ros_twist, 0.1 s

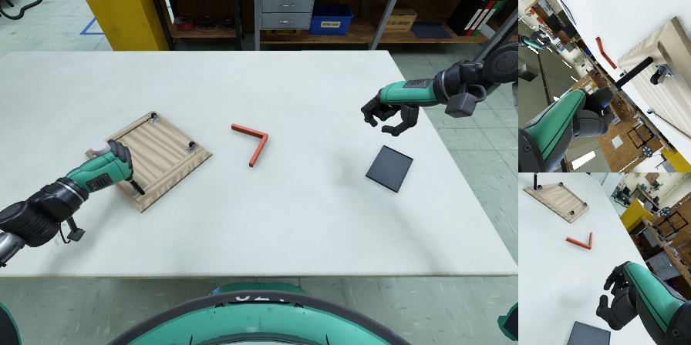R 468 -271 193, 0 0 -100, 71 70 0, 3, tips 17 34 106, 18 60 108, 6 44 74, -10 40 66, -22 39 59. L 448 338 153, 96 27 -11, -25 96 14, 0, tips 34 -64 102, 20 -39 66, 5 -37 66, -9 -34 62, -22 -32 59. Base. Head 0 52. Camera 111 0 561, 54 0 -84, 0 -100 0

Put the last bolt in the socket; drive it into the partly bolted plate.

right_twist: {linear: {x: 0.000, y: 0.000, z: 0.000}, angular: {x: 0.00, y: 0.00, z: 0.00}}
right_gripper: {position: 0.003}
right_thumb: {thumb_x: 0.000, thumb_y: 0.000, thumb_z: 0.000}
right_index: {index_x: 0.000, index_y: 0.000, index_z: 0.000}
right_middle: {middle_x: 0.000, middle_y: 0.000, middle_z: 0.000}
right_ring: {ring_x: 0.000, ring_y: 0.000, ring_z: 0.000}
right_little: {little_x: 0.000, little_y: 0.000, little_z: 0.000}
left_twist: {linear: {x: 0.000, y: 0.000, z: 0.000}, angular: {x: 0.00, y: 0.00, z: 0.00}}
left_gripper: {position: 0.000}
left_thumb: {thumb_x: 0.000, thumb_y: 0.000, thumb_z: 0.000}
left_index: {index_x: 0.000, index_y: 0.000, index_z: 0.000}
left_middle: {middle_x: 0.000, middle_y: 0.000, middle_z: 0.000}
left_ring: {ring_x: 0.000, ring_y: 0.000, ring_z: 0.000}
left_little: {little_x: 0.000, little_y: 0.000, little_z: 0.000}
cmd_vel: {linear: {x: 0.000, y: 0.000}, angular: {z: 0.00}}
head: {pan: 0.00, tilt: 0.00}
